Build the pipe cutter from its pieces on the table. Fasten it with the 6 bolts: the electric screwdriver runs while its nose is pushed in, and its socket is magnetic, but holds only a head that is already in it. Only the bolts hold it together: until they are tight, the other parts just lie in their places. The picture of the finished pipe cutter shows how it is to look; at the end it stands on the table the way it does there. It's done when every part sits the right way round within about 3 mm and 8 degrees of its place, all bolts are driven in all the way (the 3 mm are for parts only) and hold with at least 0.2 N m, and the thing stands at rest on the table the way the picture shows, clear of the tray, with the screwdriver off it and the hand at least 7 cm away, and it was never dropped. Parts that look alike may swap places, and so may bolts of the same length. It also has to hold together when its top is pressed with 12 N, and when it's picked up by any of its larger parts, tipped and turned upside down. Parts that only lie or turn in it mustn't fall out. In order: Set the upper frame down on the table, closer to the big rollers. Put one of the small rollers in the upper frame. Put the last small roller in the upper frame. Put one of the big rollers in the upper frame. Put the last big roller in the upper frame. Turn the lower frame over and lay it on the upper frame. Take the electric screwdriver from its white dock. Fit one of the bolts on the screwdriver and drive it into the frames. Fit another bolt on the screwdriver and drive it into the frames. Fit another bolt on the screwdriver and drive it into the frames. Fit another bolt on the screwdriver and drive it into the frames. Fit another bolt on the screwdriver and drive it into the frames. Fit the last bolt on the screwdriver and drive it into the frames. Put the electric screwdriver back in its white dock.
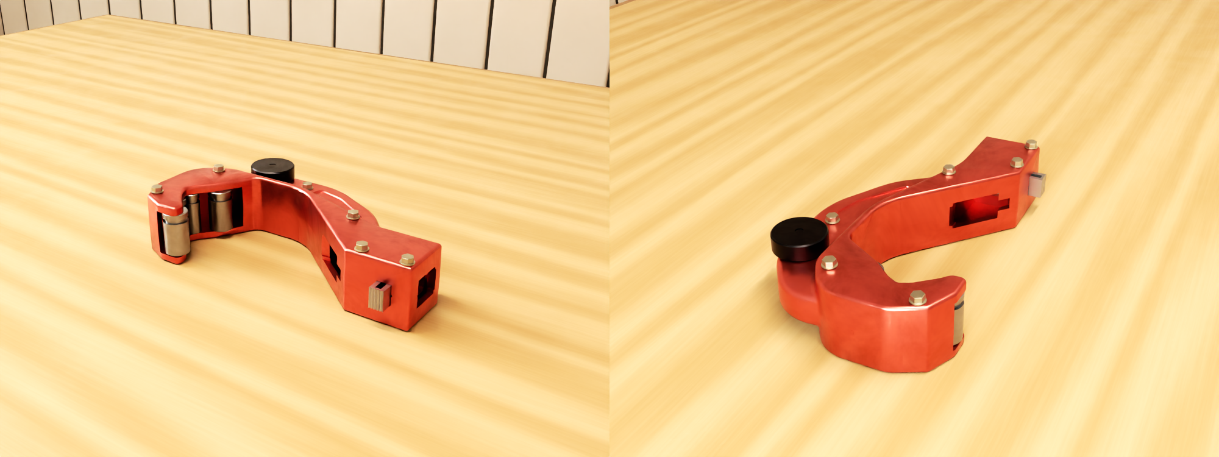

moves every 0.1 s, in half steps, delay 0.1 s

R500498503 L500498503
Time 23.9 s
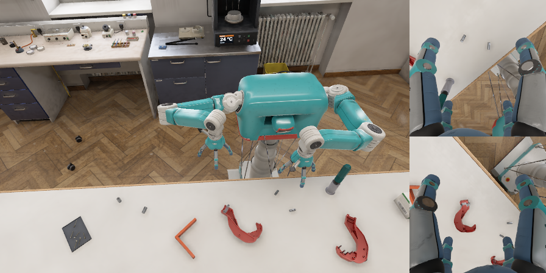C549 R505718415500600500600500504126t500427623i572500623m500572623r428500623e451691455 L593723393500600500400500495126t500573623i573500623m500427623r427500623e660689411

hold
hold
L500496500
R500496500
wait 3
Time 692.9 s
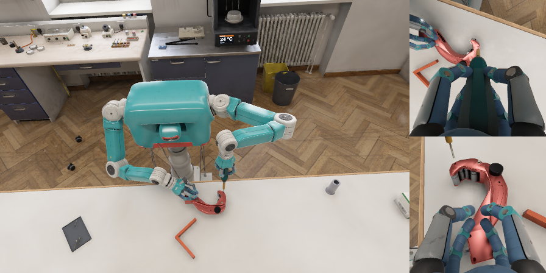C549 R478779396580557481445558440015t500485623i515500623m500514623r485500623e371768434 L516733401499600501543500590025t500520622i519500623m500481623r480500623e580691431

Li471497482m503528483r527497484
Li471497482m503528483r527497484
Rm500503501 Li471497482m503528483r527497484
Li471497482m503528483r527497484
Rm500504502 Li471497482m503528483r527497484
Li471497482m503528483r527497484
Rm500505502r498500501 Li471497482m503528483r527497484
Li471497482m503528483r527497484
Li471497482m503528483r527497484
Rm500506502 Li471497482m503528483r527497484
Li471497482m503528483r527497484
Li471497482m503528483r527497484
Rr497500501 Li471497482m503528483r527497484
Rm500507502 Li471497482m503528483r527497484
Li471498482m503528483r527497484
Li471498482m503528483r527497484
Rm500508502 Li471498482m503528483r527497484
Li471498482m503528483r527497484
Li471498482m503528483r527497484
Li471498482m503528483r527497484
Li471498482m503528483r527497484
L499496501i471498482m503528483r527497484
Rm500508503 L499502501i471498482m503528483r527497484
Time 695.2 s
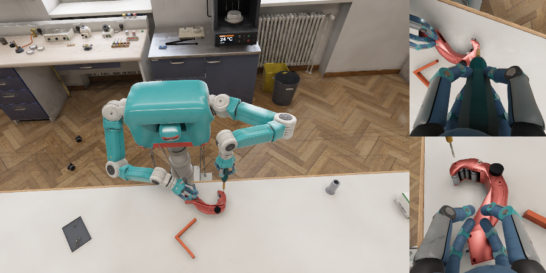C549 R478779396580556481445558440015t500485623i515500623m500514623r485500623e371768434 L516733401499600501543500590025t500520622i519500623m500481623r480500623e580691431

Rr498500501 L499506501i471498482m503528483r527497484
L499506501i471498482m503528483r527497484
Rm500508502r498500501 L500504503i471498482m503528483r527498484
Rm500508502 L500504503i471498482m503528483r527498484
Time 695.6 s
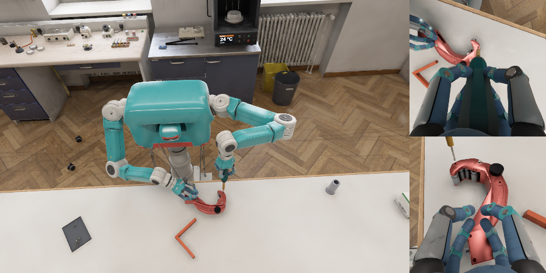C549 R478779396580556481445558440016t500485623i515500623m500514623r484500623e371768434 L515735401499600501543500590025t500520622i519500623m500481623r480500623e580692431

Rr499500501 L500502500i471498482m503528483r527498484
L500498500t501482490i471498481m503528482r527498484
Lt501482490i471498482m503528483r527498484
Lt501482490i471498482m503528483r527498484
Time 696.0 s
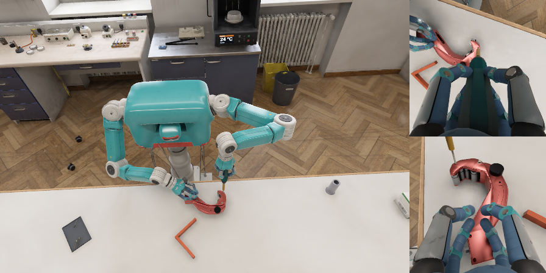C549 R478779396580556481445558440016t500485623i515500623m500514623r484500624e371768434 L515736401499600501543500590025t500520622i519500623m500481623r480500623e580693431

Li471498482m503528483r527498484
Rm500509503r500500499 Li471498482m503528483r527498484
Li471498482m503528483r527498484
Li471498482m503528483r527498484
Rr501500500 Li471498482m503528483r527498484
Li471498482m503528483r527498484
Li471498482m503528483r527498484
Li471498482m503528483r527498484
Li471498482m503528483r527498484
Li471498482m503528483r527498484
Li471498482m503528483r527498484
Li471498482m503528483r527498484
Li471498482m503528483r527498484
L499496501i471498482m503528483r527498484
L499498501i471498482m503528483r527498484
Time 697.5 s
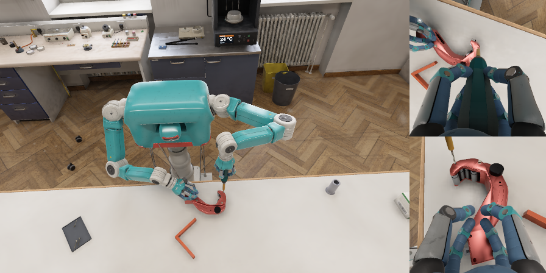C549 R478779396580556481445558440016t500485623i515500623m500515623r485500623e371768434 L515736401499600501543500590025t500520622i519500623m500481623r480500623e581693432

L499502501i471498482m503528483r527498484
L500504500i471498482m503528483r527498484
L500504500i471498482m503528483r527498484
L499502501i471498482m503528483r527498484
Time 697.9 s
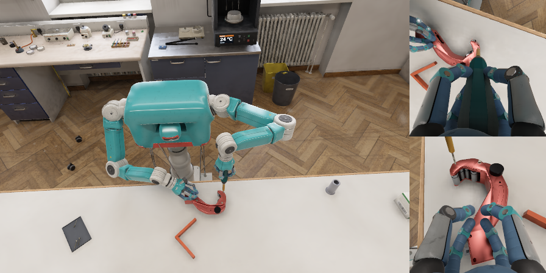C549 R478779396580556481445558440016t500485623i515500623m500515623r485500623e371768434 L515737401499600501543500590025t500520622i519500623m500481623r480500623e581694431

L499502501i471498482m503528483r527498484
L500504500i471498482m503528483r527498484
L500504500i471498482m503528483r527498484
L500504500i471498482m503528483r527498484
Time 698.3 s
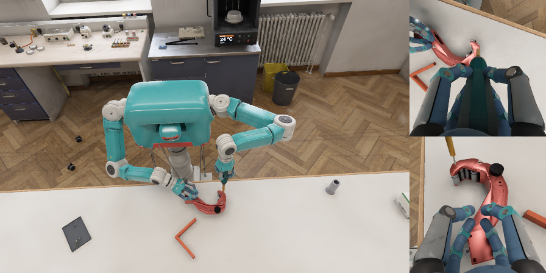C549 R478779396580556481445558440016t500485623i515500623m500515623r485500623e371768434 L515739401499600501543500590025t500520622i519500623m500481623r480500623e581695431

L501504501t501482491i471498482m503528483r527498484
L500504503t501482491i471498482m503528483r527498484
L499504501i471498482m503528483r527498484
L500504500i471498482m503528483r527498484
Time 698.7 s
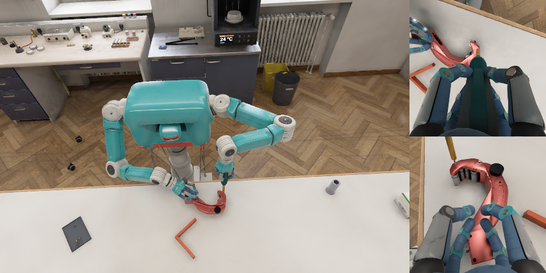C549 R478779396580556481445558440016t500485623i515500623m500515623r485500623e371768434 L516742401498600501543500590025t500520622i519500623m500481623r480500623e581696432

Rm500508502 L500504500t501482490i471498481m503528482r527498484
R500498500500500500500 L500496500t501482490i471498482m503528482r527498484
Li471498482m503528482r527498484
Li471498482m503528482r527498484
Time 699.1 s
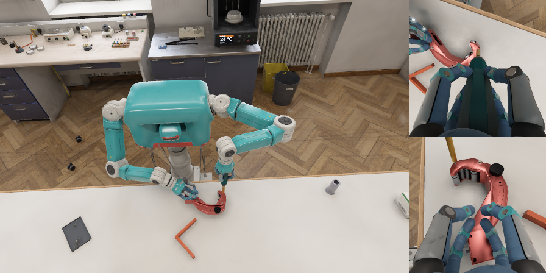C549 R478779396580556481445558440017t500485623i515500623m500515623r485500623e371768434 L515743401499600501543500590025t500520622i519500623m500481623r480500623e581696432

Lt501482491i471498482m503528483r527498484
Rm500506502 Lt501482491i471498482m503528483r527498484
Rm500505502 Li471498482m503528482r527498484
Li471498482m503528482r527498484
Li471498482m503528482r527498484
Rm500504501 Li471498482m503528482r527498484
R499502501 L500498503i471498482m503528482r527498484
R499506501m500503501 L500504503i471498482m503528482r527498484
L501506501i471498482m503528483r527498484
R499508501 L500506500i471498482m503528483r527498484
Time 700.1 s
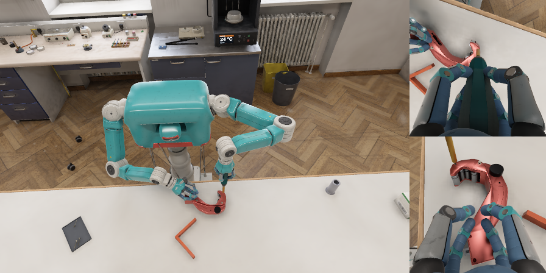C549 R478779396580556481445558440017t500485623i515500623m500516624r485500623e371768434 L515743401499600501543500590025t500520622i519500623m500481622r480500623e581696432

Li471498482m503528483r527498484
R500510503 Li471498482m503528483r527498484
L501504501i471498482m503528483r527498484
Rr499500500 Li471498482m503528483r527498484
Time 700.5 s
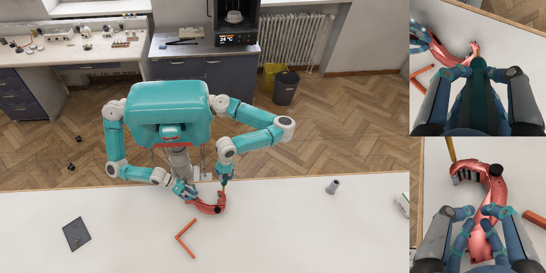C549 R478779396580556480445557439016t500485623i515500623m500514623r486500623e371768434 L515743401499600501543500590025t500520622i519500623m500481622r480500623e581697432

Li471498482m503528483r527498484
Li471498482m503528483r527498484
L500504500i471498482m503528483r527498484
Li471498482m503528483r527498484
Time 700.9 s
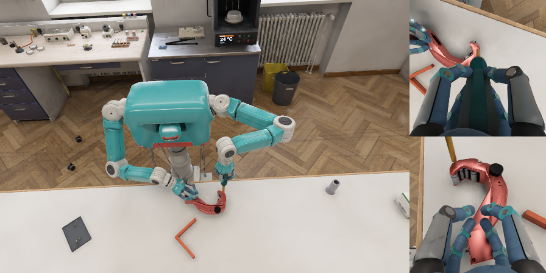C549 R477779396580556480445557439015t500485623i515500623m500514623r486500623e371768434 L515744401499600501543500590025t500520622i519500623m500481622r480500623e581697432

L501504501t501482490i471498482m503528483r527498484
L501504501t501482490i471498482m503528483r527498484
Li471498482m503528483r527498484
Rr498500501 Li471498482m503527483r527498484
